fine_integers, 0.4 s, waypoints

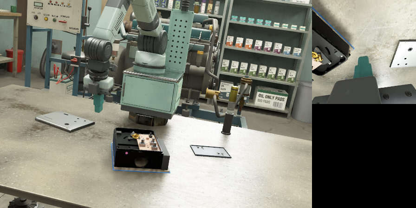R 427 -110 147, -23 1 -97, -9 -100 1, 0. Camera 1536 284 501, -95 -16 -26, -20 97 14
42712,-10951,14683,-31162,1458,3586,0

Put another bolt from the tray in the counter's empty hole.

46068,-225,10516,-31429,-780,112,0
